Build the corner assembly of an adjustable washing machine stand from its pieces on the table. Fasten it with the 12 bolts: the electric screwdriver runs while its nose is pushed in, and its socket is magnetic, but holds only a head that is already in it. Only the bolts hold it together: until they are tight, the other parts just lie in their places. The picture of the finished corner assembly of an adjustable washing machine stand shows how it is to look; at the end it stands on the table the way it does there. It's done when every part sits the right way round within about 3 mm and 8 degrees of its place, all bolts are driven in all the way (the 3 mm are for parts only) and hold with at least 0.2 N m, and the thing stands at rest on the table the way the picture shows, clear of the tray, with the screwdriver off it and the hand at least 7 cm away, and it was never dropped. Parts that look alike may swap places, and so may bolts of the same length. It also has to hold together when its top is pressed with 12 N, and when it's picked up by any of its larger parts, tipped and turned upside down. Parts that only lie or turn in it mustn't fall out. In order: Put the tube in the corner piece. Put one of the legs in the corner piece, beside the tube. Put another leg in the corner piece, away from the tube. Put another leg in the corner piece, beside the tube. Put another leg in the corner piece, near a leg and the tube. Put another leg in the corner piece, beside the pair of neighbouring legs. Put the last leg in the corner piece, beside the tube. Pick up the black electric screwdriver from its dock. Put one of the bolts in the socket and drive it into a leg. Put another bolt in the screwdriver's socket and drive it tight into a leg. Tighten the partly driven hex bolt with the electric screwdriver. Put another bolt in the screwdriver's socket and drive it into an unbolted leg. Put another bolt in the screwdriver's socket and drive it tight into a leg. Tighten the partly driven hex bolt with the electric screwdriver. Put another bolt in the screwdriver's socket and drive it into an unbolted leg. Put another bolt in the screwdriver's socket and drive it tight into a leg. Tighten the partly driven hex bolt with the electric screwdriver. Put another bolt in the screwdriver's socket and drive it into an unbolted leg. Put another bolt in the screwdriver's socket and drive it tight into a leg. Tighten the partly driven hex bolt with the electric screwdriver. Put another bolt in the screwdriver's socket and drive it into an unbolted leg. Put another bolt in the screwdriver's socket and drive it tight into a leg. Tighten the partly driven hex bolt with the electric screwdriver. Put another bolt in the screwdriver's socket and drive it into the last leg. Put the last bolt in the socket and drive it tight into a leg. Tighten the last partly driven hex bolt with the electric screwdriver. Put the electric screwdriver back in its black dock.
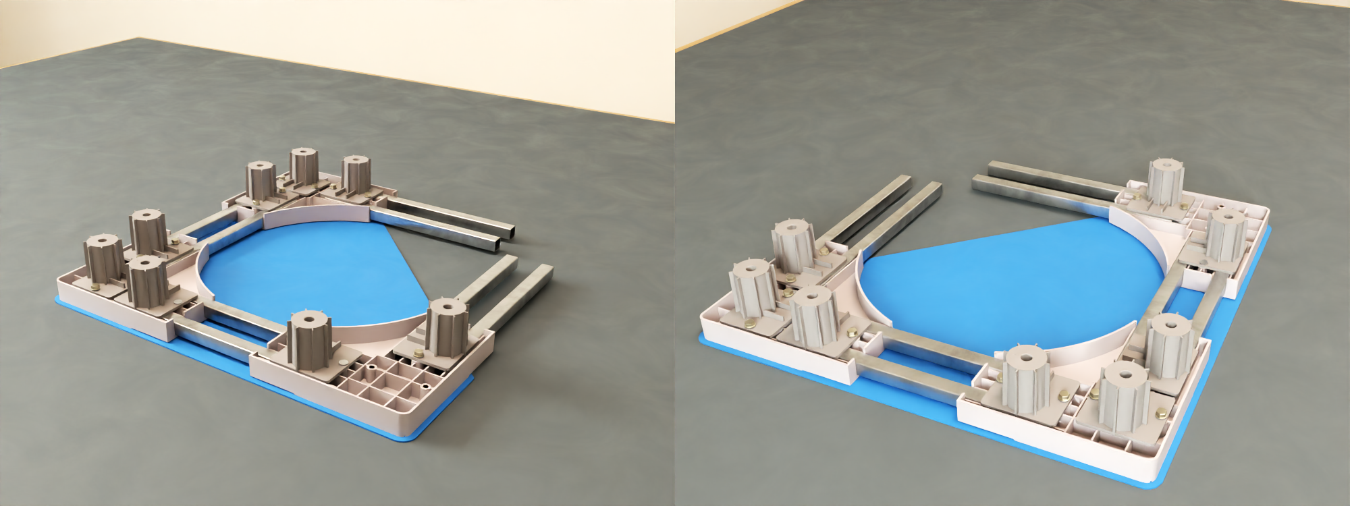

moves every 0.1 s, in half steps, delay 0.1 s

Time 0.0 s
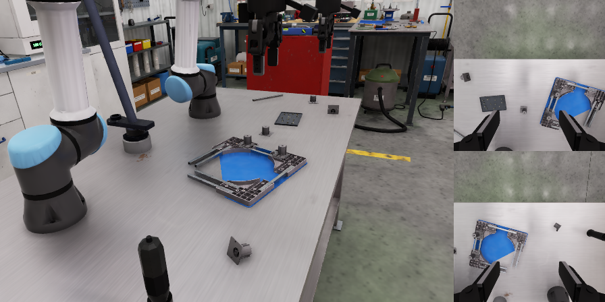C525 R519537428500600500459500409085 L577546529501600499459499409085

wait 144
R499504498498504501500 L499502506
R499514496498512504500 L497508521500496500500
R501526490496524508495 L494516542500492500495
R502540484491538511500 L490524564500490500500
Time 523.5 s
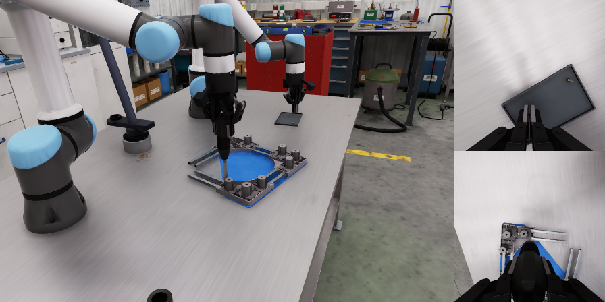C525 R495582458501600499418501557034 L569619599504600496423500436002

R529450548500484500500 L486478447494472535500
R541466569500478500500 L484490436496466544500
R551482584500474500500 L485496431496464548500
R557490592502472499500 L485498431499464549500
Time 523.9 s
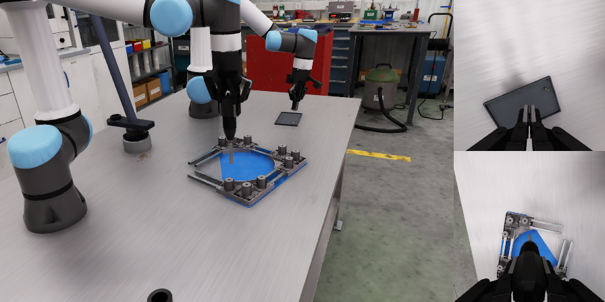C525 R500572467501600499412501547034 L567614589482598491440482422002

R557494592502470499500 L485498431502466549500
R554492589502470499500 L487496430504468550500
R553490587502470499500 L487496430507468550500
R556488588502470499500 L487498430510468551500
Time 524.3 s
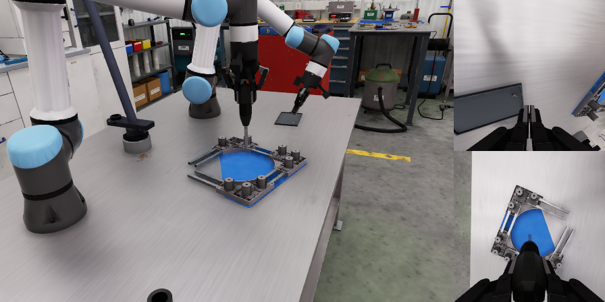C525 R512570487501600499404501526034 L564613573452586484471467410002

R556488588502470499500 L488496431511472553500
R554488589502472499500 L487494434514474553500
R555488593502472499500 L487496434517476554500
R554488592502470499500 L488496431518478553500
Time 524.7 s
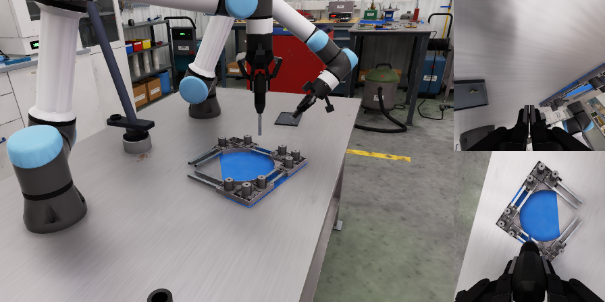C525 R526567510501600499400501501034 L561612556424562478507473404002

R554490592502470499500 L490496430521482553500
R554490589502472499500 L489498433519486550500
R553494575502476499500 L483500446515488541500
R547496555502484499500 L477500462511492527500
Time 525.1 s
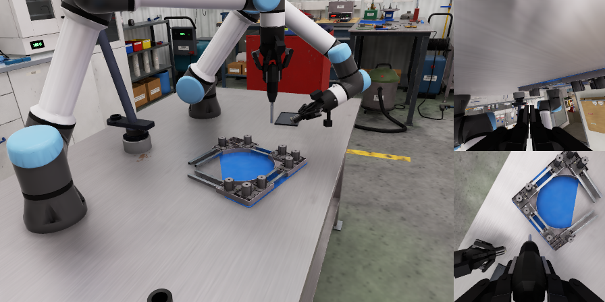C525 R536566527501600500402501482034 L558611543411538475523491403002

R541500533502492499500 L472500476506496516500
R533504517500496500500 L471500486
R521504506 L484500494
L494500499
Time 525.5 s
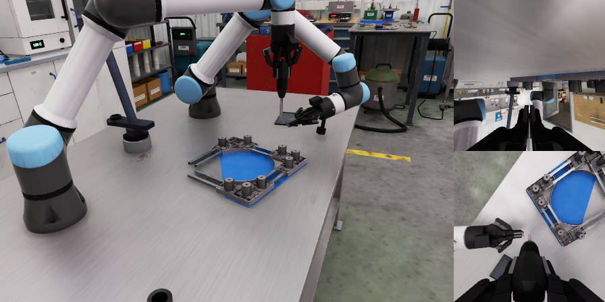C525 R545566536501600500404501473034 L552611537407527474527499404002

hold
L500500500
hold
hold
hold
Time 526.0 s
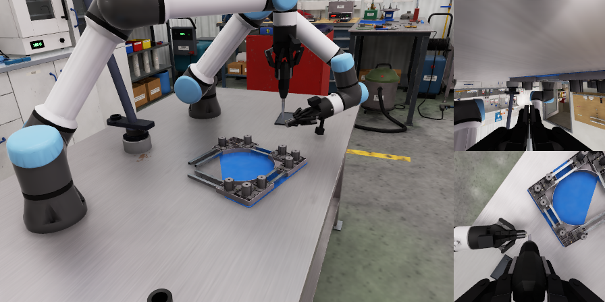C525 R546566536501600500404501473034 L552611537407527474527499404002

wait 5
R506500501
R515504504
R518508505
R511510502
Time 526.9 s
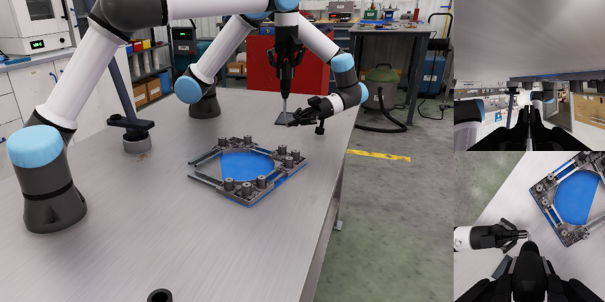C525 R548568537501600500404501473034 L552611537407527474527499404002

R503506501502486499500 L500498500
R498504501500458500500
R497500499500438500500
R502500499500430500500
